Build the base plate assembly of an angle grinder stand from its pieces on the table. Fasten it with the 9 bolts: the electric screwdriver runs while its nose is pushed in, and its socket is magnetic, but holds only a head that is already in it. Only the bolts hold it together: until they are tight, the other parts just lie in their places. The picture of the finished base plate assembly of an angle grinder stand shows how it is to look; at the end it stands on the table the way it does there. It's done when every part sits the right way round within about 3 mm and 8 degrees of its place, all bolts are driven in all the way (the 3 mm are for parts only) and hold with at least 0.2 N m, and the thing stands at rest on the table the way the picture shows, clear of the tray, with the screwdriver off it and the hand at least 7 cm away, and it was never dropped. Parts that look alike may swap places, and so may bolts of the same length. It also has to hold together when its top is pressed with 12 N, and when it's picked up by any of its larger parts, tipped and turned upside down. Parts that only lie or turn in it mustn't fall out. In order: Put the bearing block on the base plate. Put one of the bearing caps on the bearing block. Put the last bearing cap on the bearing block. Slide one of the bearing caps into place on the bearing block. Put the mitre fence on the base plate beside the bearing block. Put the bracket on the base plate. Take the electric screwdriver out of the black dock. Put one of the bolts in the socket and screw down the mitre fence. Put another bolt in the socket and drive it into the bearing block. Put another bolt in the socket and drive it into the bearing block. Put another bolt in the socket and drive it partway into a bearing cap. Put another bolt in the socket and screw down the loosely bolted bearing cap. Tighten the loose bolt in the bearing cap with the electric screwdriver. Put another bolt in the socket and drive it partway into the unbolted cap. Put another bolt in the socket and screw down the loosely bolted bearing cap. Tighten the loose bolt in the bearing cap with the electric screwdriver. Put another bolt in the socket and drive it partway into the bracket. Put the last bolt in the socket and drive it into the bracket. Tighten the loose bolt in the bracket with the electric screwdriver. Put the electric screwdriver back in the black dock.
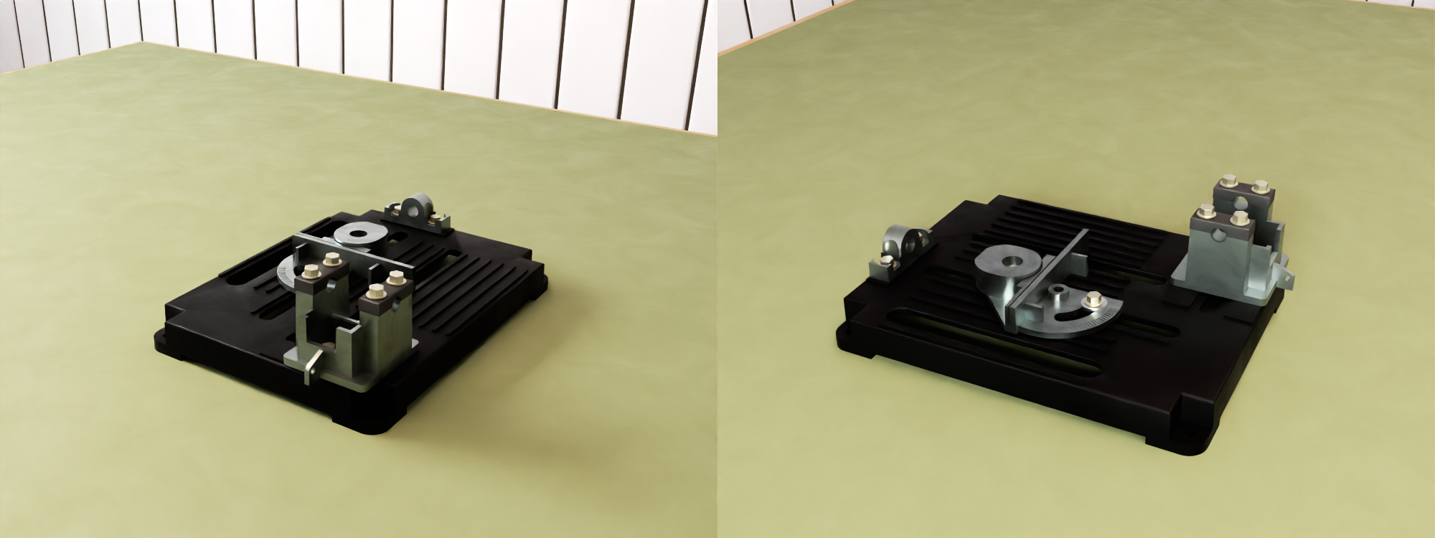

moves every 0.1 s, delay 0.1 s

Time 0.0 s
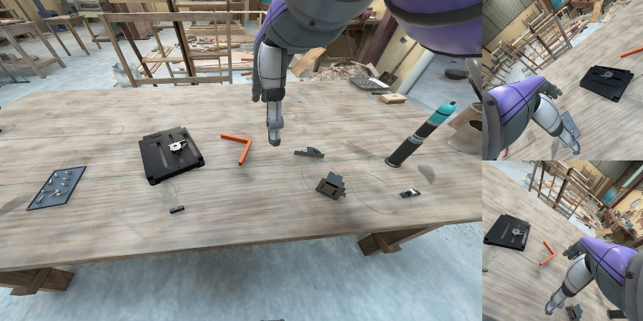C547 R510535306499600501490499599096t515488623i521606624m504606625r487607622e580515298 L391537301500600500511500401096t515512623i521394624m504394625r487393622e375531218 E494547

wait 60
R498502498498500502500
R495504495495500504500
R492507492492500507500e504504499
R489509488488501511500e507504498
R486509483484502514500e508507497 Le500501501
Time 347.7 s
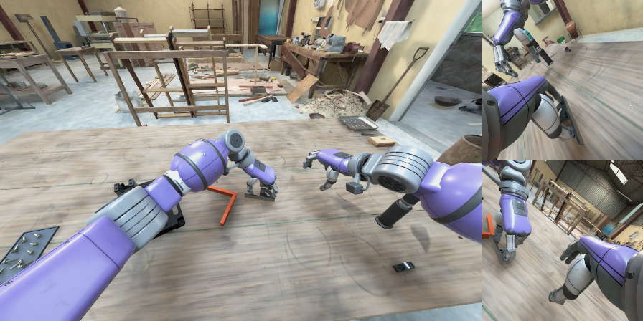C541 R559594339492597525467474591070t515504625i524589625m506589626r490540566e620553248 L518615337504600499402504520040t515491625i515415625m507455563r490457556e450569288 E495541

hold
hold
hold
hold
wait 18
L496499500500498500500
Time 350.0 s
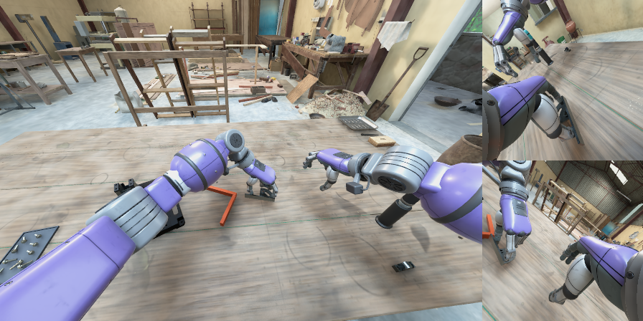C541 R559594339492597525467474591070t515504625i524589625m506589626r490540566e620553248 L518615337504600499402504520040t515491625i515415625m507455563r490457556e450569288 E495541

L489498500500495500500
L478497500500490500500
L467495501501485501500
L457493501501483501500
L451490501500483500500
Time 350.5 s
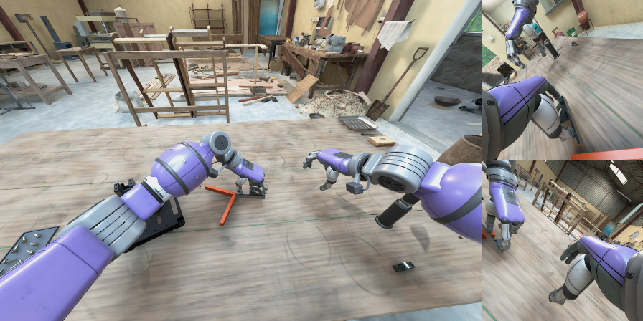C541 R559594339492597525467474591070t515504625i524589625m506589626r490540566e620553248 L507613338503600501400503503040t515491625i515415625m507455563r490457556e439572285 E495541

L447489500500485500500
L447490499500487500500
L447491499500488501500e459495480
L447491498500488501500
L447491498500489501500
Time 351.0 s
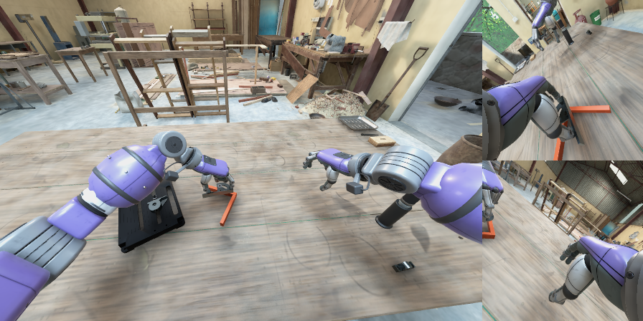C541 R559594339492597525467474591070t515504625i524589625m506589626r490540566e620553248 L478608338502600502403503476040t515491625i515415625m507455563r490457556e415572275 E495541

L448493498500491500500
L449494500500492500500
L447495501500492501500
L446495501500492501500
L447498500500493500500
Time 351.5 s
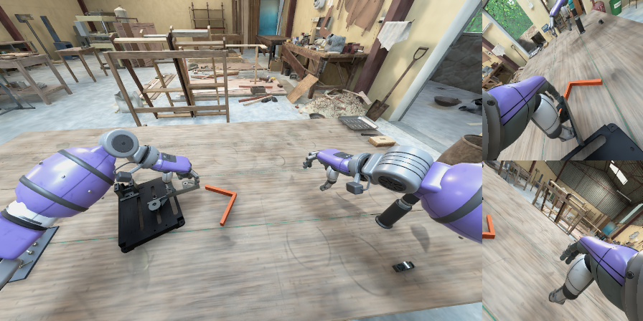C541 R559594339492597525467474591070t515504625i524589625m506589626r490540566e620552248 L450604337501600503408502460040t515491625i515415625m507455563r490457556e399569263 E495541

L447502500500494500500
L448506500500495501500
L455511500500496501500
L468514499
L481515499e497499496
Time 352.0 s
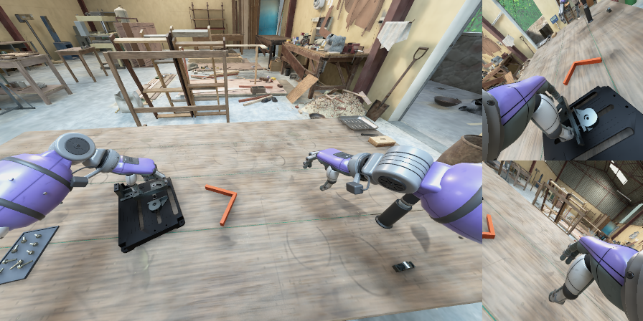C541 R559594339492597525467474591070t515504625i524589625m506589626r490540566e620552248 L423607337501600504413502452040t515491625i515415625m507455563r490457556e391566255 E495541

L492517499
L498515500500499501500
hold
hold
hold
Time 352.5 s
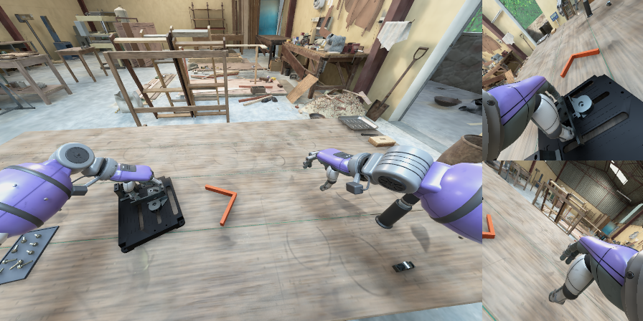C541 R559594339492597525467474591070t515504625i524589625m506589626r490540566e620553248 L420613337500600503413502451040t515491625i515415625m507455563r490457556e391567254 E495541

L500500500
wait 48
L501501499500500499500
L503503498
L504505497500500499500
L502507498
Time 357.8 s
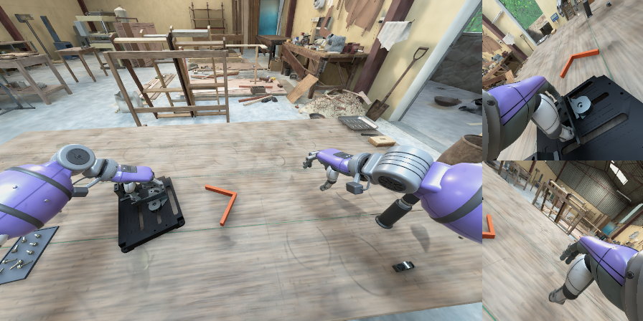C541 R559594339492597525467474591070t515504625i524589625m506589626r490540566e620553248 L421614336501600503413502451040t515491625i515415625m507455563r490457556e391567253 E495541

L500507500
hold
hold
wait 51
L500500499
hold
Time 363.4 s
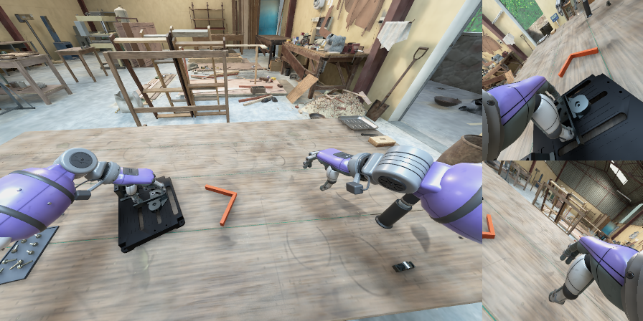C541 R559594339492597525467474591070t515504625i524589625m506589626r490540566e620553248 L421616336501600503413503451040t515491625i515415625m507455563r490457556e391568253 E495541

L500501500
L500502500
L500502500
L500502500
L500502500
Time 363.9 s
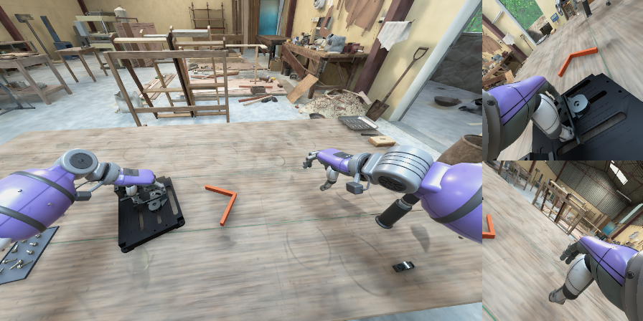C541 R559594339492597525467474591070t515504625i524589625m506589626r490540566e620553248 L421617336501600503413503451040t515491625i515415625m507455563r490457556e391568253 E495541

L500502500
hold
L500501500
L500501500
L500502500
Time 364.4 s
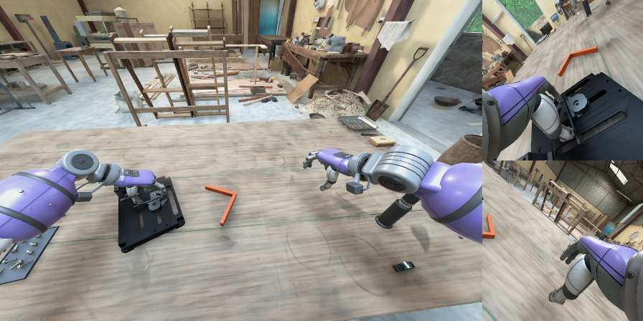C541 R559594339492597525467474591070t515504625i524589625m506589626r490540566e620553248 L421618336501600503413503451040t515491625i515415625m507455563r490457556e392569253 E495541

hold
L500502500
L500500500
hold
Lt502475496
hold
hold
Lt502476497i502524497
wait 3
L500501499
hold
L501501498
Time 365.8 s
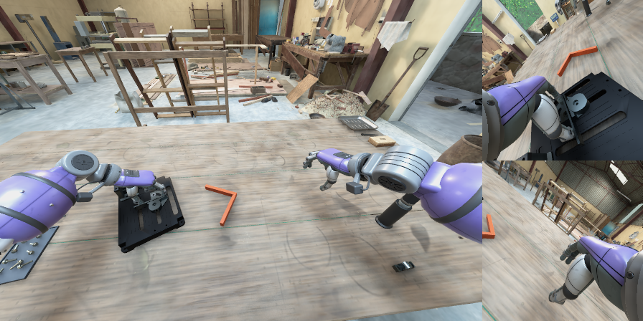C541 R559594339492597525467474591070t515504625i524589625m506589626r490540566e620553248 L421618336501600503413503451040t515491624i515415625m507455563r490457556e392569253 E495541

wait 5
Lt501483499i501517499
Lt500495500i500505500
Lt500501500i500499500
Lt500501500i500499500
Li500499500
Lt500501500i500499500
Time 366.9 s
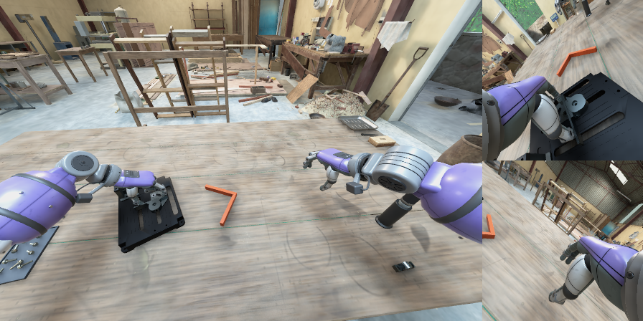C541 R559594339492597525467474591070t515504625i524589625m506589626r490540566e620553248 L422618336501600503413503451043t515493624i515413625m507455563r490457556e391569252 E495541

Lt500504500i500496500
Lt501505500
Lt500503500
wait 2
Lt500497500i500503500m500501511r500503510
Lt500492500i500508500m500501509r500503508
Lt501500500i500501500m500500509r500502508
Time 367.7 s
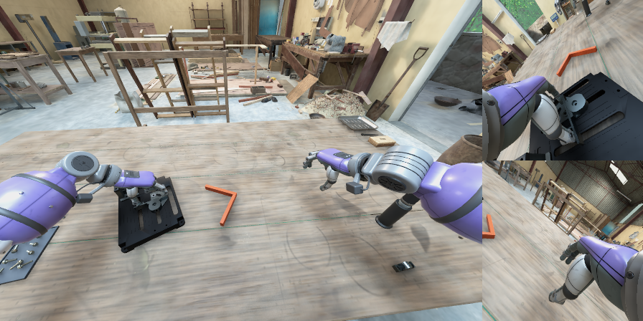C541 R559594339492597525467474591070t515504625i524589625m506589626r490540566e620553248 L422618336501600503413503451048t515496624i515410625m507456566r490458558e391569252 E495541

Lt500503500i500497500r500500503
Lt500504500
L500499500t500503500i500497500
L499494500t500502500
L499489500
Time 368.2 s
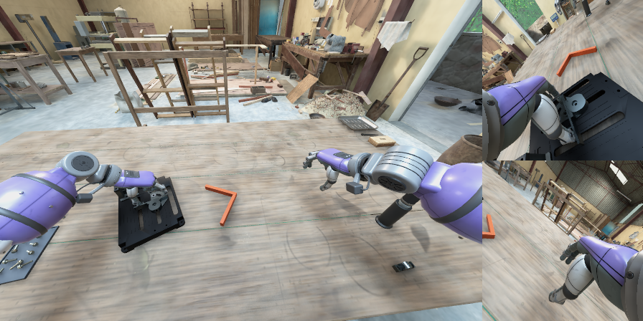C541 R559594339492597525467474591070t515504625i524589625m506589626r490540566e620553248 L422618336501600503413503451049t515497625i515410625m507456575r490460566e391569252 E495541

L499484500t500501500
L500482499
L500480499
L500482500
L500489500
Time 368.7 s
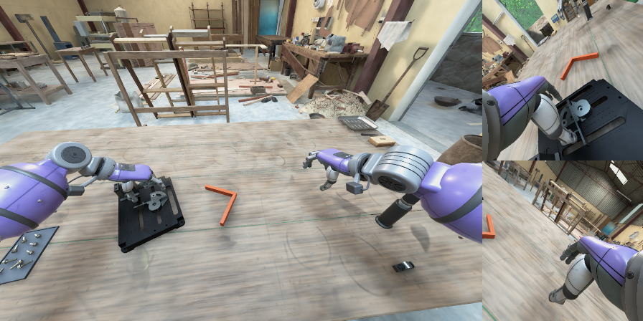C541 R559594339492597525467474591070t515504625i524589625m506589626r490540566e620553248 L421610335501600504413503451051t515498625i515409625m507456575r490460566e390566252 E495541

L500496500
hold
hold
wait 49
E495501
E477502
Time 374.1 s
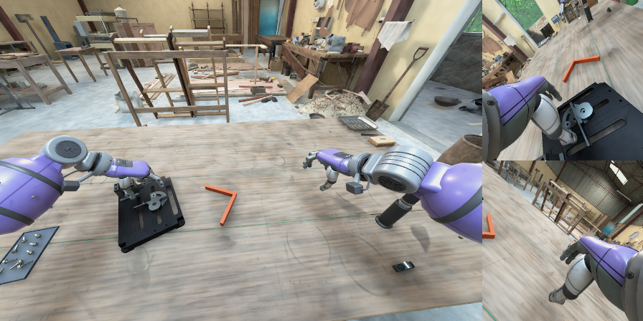C541 R559594339492597525467474591070t515504625i524589625m506589626r490540566e620553248 L421607335501600503413503451051t515498625i515409625m507456575r490460566e389565253 E495541

E447504
E413507
E384509
E366511
E361511
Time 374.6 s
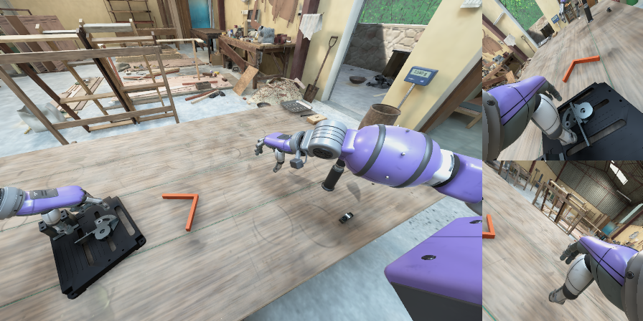C543 R522594354485597522441474577070t515504625i524589625m506589626r490540566e608553285 L392607308500600504432503427051t515498625i515409625m507456575r490460566e387566220 E473543

E369511
E391509
E423506
hold
hold
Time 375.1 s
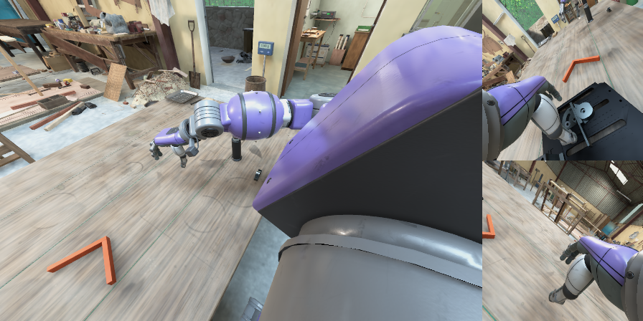C545 R442589343475597508407474525070t515504625i524589625m506589626r490540566e552548342 L366603228498600503491503400051t515498625i515409625m507456575r490460566e416561155 E438545

hold
hold
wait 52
B499499500
B493494500
B485488500
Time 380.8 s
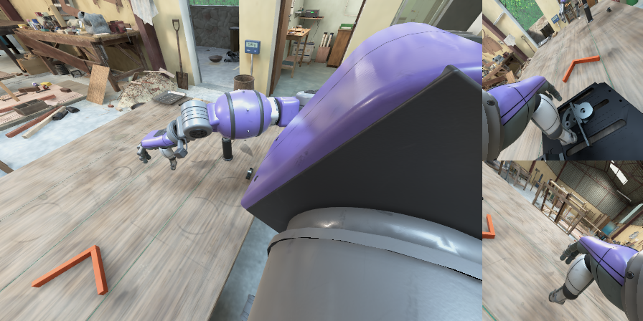C545 R438593340475597507405474519070t515504625i524589625m506589626r490540566e547552345 L369607220498600503497503400051t515498625i515409625m507456575r490460566e424565150 E436545

B478481500
B471475500
B466470499
B462467499
B460465500
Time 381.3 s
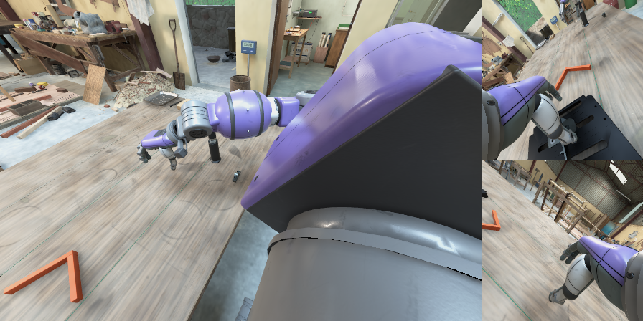C545 R442590334475597506405474517070t515504625i524589625m506589626r490540566e552549341 L376603214498600503498503400051t515498625i515409625m507456575r490460566e431561144 E436545

B460466500
B463468500
B466471499
B471475500
B478481500
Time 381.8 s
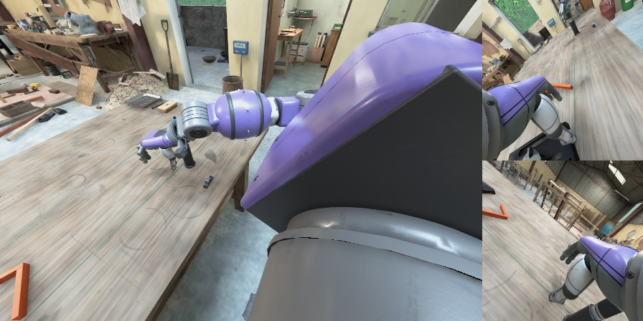C545 R440590339474597506405474517070t515504625i524589625m506589626r490540566e549549346 L373604218498600503499503400051t515498625i515409625m507456575r490460566e429562149 E436545

B486487500
B494495500
hold
hold
hold
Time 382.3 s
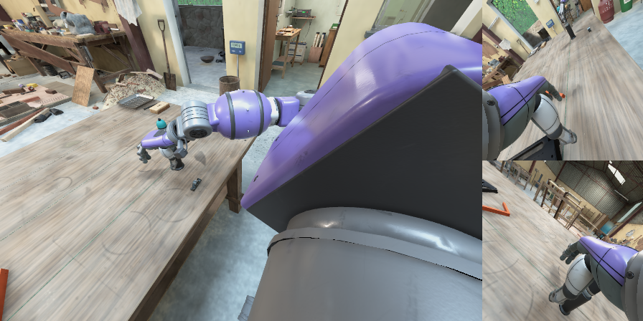C546 R435592337475596506405474519070t515504625i524589625m506589626r490540566e544551342 L367605217498600503497503400051t515498625i515409625m507456575r490460566e421564147 E436546

hold
hold
hold
hold
hold
hold
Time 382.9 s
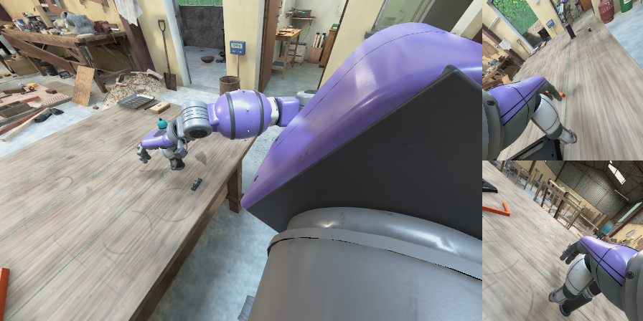C545 R436592337475597506405474519070t515504625i524589625m506589626r490540566e545551342 L367605217498600503497503400051t515498625i515409625m507456575r490460566e422564147 E436545

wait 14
Rt500499500i499502500m500498499
Rt500495500i497506500m499483494
Rt500489500i494512500m499465478
Rt500486499i493512499m500463461
Rt500489498i494509498m500475462
Ri497504499
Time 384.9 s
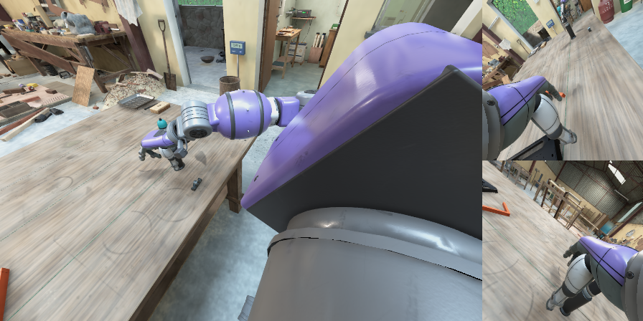C545 R436592337475597506405474519070t515491624i517603625m505549593r490540566e545551342 L367605217498600503497503400051t515498625i515409625m507456575r490460566e422564147 E436545

hold
Rm501499494
hold
hold
hold
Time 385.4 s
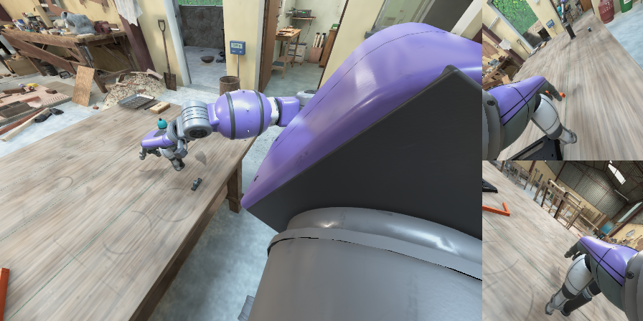C545 R436592337475597506405474519071t515488623i515604624m507543575r490540566e545551342 L367605217498600503497503400051t515498625i515409625m507456575r490460566e422564147 E436545

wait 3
R502503501500501499500t500510502i500495501
R506510504500502497500t500516502i500489501
R512517508499504494500t500516501i500489500
R520523512498506491500t500511500i500493499
R526527515497507490500t500510499i500492499
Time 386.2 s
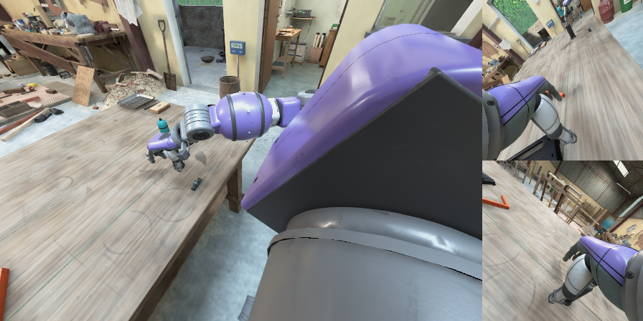C545 R439597339481598506405480523048t515504625i515591626m507543575r490540566e546551342 L367605217498600503497503400051t515498625i515409625m507456575r490460566e422564147 E436545

R531528516497507490500t500513500i500488500
R533526516497507490500t500513500i500488500
R531522514497506491500t500511500i500488500
R524518510498504494500t500508500i500489500
R513516505499503497500t501505499i501492499m500500499r500500499
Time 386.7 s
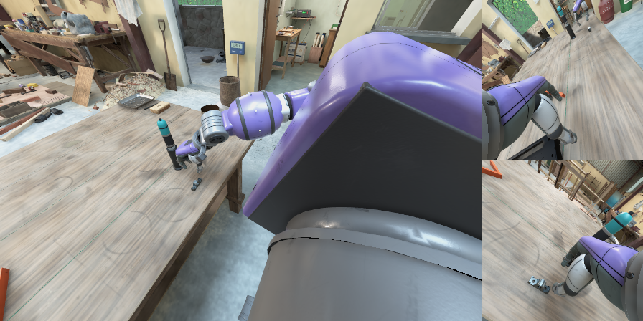C545 R456611347498600502406498535023t515521624i515574625m507543575r490540566e552543342 L367605217498600503497503400051t515498625i515409625m507456575r490460566e422564147 E436545

R505513501t502520494i503478494m500500497r500500497
R501507500500500499500t504534487i505466486m500500497
Rt503532487i504470486m500500497r500500497
Rt498485505i497517506m500500502r500500502
hold
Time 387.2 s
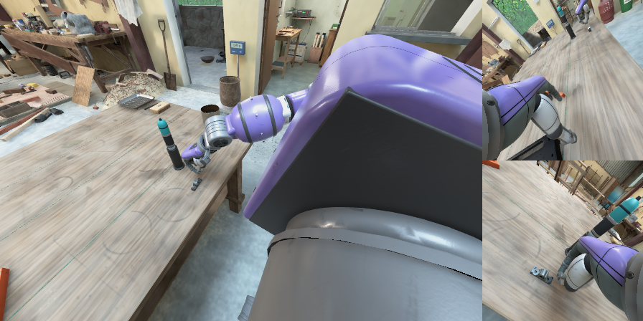C545 R459615348500600501407500537000t516542619i518551620m507543571r490541563e552543342 L367605217498600503497503400051t515498625i515409625m507456575r490460566e422564147 E436545

Rr500500503
hold
hold
hold
hold
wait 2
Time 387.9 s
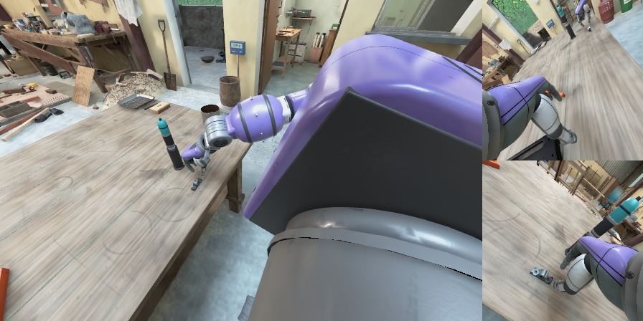C545 R459615348500600502407500537015t515525624i515568626m507543574r490540566e552543342 L367605217498600503497503400051t515498625i515409625m507456575r490460566e422563147 E436545

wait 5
R499501496
R498505488499500500500
R497509483
R497512485
R497514489
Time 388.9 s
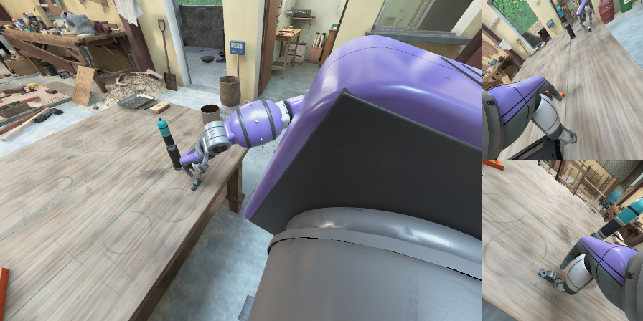C545 R458618342500600501407500537015t515525624i515568626m507543574r490540566e552546341 L367605217498600503497503400051t515498625i515409625m507456575r490460566e422564147 E436545

R499514495
R500512499
R500507500
hold
hold
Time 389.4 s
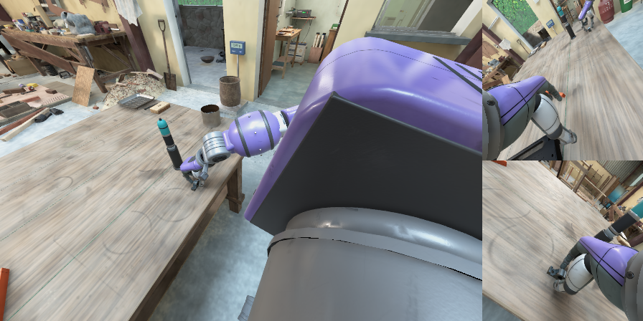C545 R457623341500600501407500537015t515525624i515568626m507543574r490540566e551551340 L367605217498600503497503400051t515498625i515409625m507456575r490460566e422564147 E436545

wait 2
Rt500504500i500496500
Rt500505500i500494500
Rt500505500i500494500
Rt500504500i500494500
Rt500504500i501494500
Rt500504500i501494500
